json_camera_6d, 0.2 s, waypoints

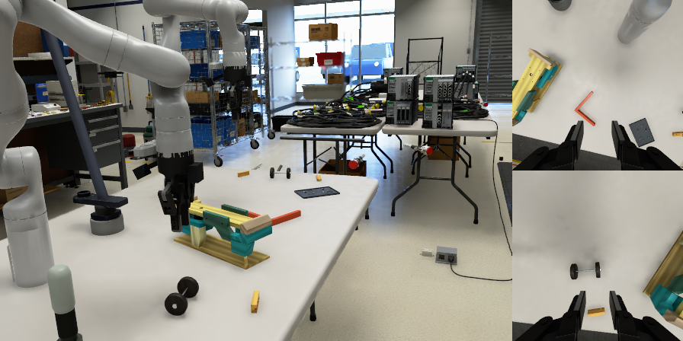R -162 100 974, 3 97 24, 27 -24 93, 33. L -63 -185 1470, 3 97 24, 14 -24 96, 39. Camera 509, -4 -97 -24
{"right": {"position": [-0.162, 0.100, 0.974], "rotation": [-0.962, -0.033, 0.270, 0.270, -0.238, 0.933], "gripper": 0.033}, "left": {"position": [-0.063, -0.185, 1.470], "rotation": [-0.990, -0.002, 0.141, 0.137, -0.245, 0.960], "gripper": 0.039}}

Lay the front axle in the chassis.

{"right": {"position": [-0.158, 0.174, 0.992], "rotation": [-0.975, -0.012, 0.223, 0.218, -0.247, 0.944], "gripper": 0.032}, "left": {"position": [-0.031, -0.169, 1.567], "rotation": [-0.985, 0.077, -0.154, -0.168, -0.235, 0.957], "gripper": 0.031}}
